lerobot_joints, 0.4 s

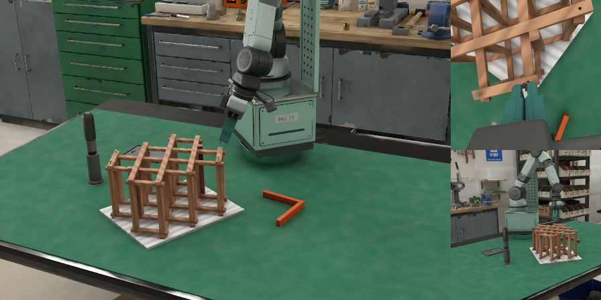R joints -76 26 -14 130 -44 23 133, 241 280 206, 39 -6 -92, -44 -89 -13, 6. Camera 739 1894 896, -27 -88 -40, -95 31 -3
{"j1.pos": -76.2, "j2.pos": 26.4, "j3.pos": -13.8, "j4.pos": 130.2, "j5.pos": -44.4, "j6.pos": 23.4, "j7.pos": 132.7, "grip.pos": 6}

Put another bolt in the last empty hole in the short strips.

{"j1.pos": -77.1, "j2.pos": 28.1, "j3.pos": -15.3, "j4.pos": 130.8, "j5.pos": -46.4, "j6.pos": 20.5, "j7.pos": 134.4, "grip.pos": 0}
